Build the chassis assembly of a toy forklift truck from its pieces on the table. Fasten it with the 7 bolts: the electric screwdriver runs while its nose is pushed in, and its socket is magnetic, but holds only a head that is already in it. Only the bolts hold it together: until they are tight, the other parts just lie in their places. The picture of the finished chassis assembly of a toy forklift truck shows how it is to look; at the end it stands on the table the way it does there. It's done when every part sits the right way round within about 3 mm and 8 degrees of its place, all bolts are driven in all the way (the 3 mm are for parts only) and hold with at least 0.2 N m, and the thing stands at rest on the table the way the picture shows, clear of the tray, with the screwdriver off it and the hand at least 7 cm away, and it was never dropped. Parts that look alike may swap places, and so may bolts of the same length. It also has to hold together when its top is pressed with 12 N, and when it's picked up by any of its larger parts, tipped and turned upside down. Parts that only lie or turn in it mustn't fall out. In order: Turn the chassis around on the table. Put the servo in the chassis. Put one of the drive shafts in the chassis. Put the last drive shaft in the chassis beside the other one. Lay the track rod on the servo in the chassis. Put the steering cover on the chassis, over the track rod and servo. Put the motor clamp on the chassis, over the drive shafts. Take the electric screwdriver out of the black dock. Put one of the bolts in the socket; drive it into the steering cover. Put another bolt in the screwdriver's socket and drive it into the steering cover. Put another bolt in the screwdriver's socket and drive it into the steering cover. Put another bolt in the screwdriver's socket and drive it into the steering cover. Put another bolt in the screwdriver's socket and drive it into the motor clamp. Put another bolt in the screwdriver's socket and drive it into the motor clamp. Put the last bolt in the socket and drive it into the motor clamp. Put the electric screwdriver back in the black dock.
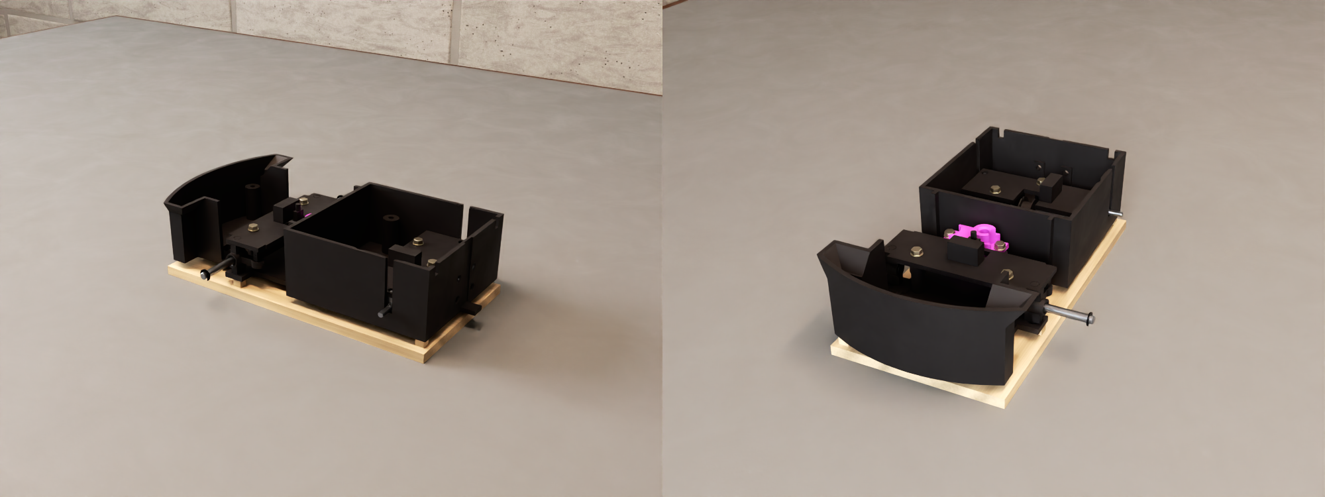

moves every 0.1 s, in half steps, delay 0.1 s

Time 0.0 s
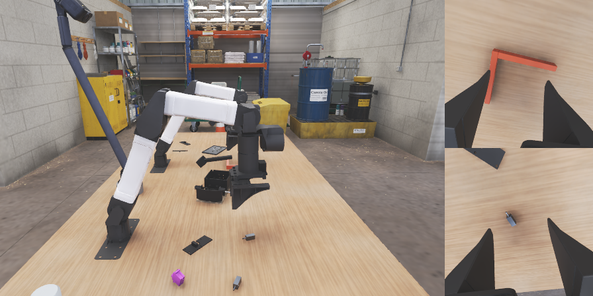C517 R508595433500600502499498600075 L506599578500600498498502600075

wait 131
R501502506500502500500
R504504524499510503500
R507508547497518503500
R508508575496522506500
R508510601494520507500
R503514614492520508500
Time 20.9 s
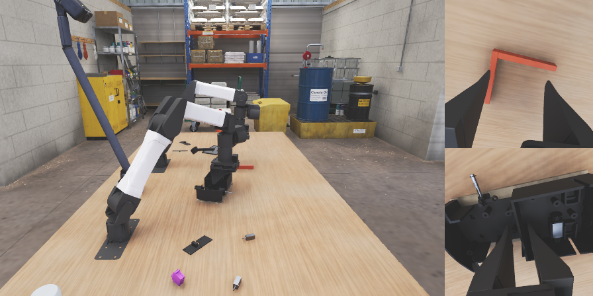C517 R492612504497600500528501596024 L506599578500600498498502600075

hold
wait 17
R504498505506504499492
R503496503504502498500
R502492499502500499492
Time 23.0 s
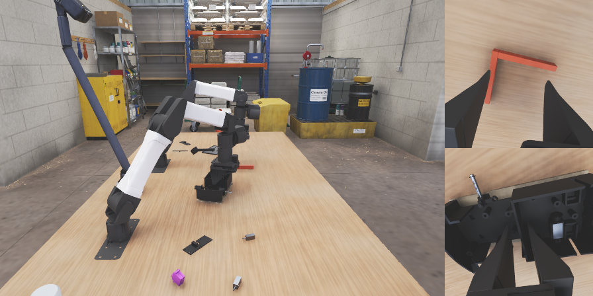C517 R492612504497600500528501596017 L506599578500600498498502600075

hold
R502492499501500497497
hold
R501492497501500497497
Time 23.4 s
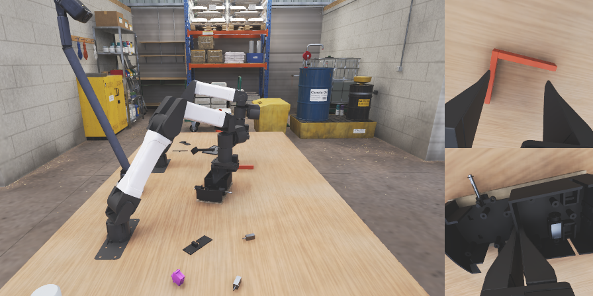C517 R492612504497600500528501596003 L506599578500600498498502600075

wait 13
R500482496
R498460494504494498500
R496442495505488496500
R490430498507478495500
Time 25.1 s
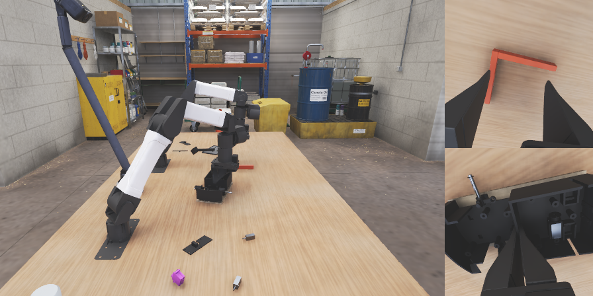C517 R492612504497600500528501596002 L506599578500600498498502600075

R483426496508468494500
R474436489507458495500
R464446483506450498500
R459450480504444498500
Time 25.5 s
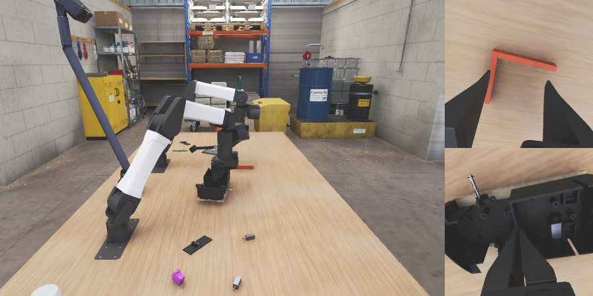C517 R491609503497600500517501599002 L506599578500600498498502600075

R458456479504442498500
R459462476502440499500
R464466476502440499500
R472466479505440496500
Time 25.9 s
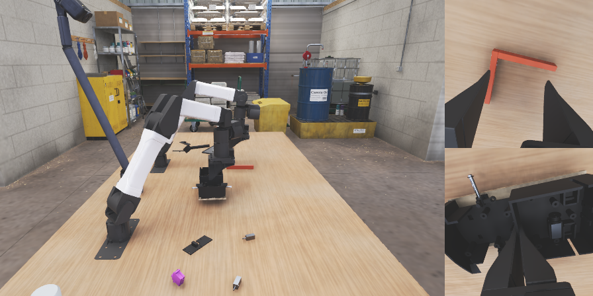C517 R486607501497600499490500600002 L506599578500600498498502600075

R477466486506440493500
R483464490509440492500
R488464497511438489500
R490466496511438489500
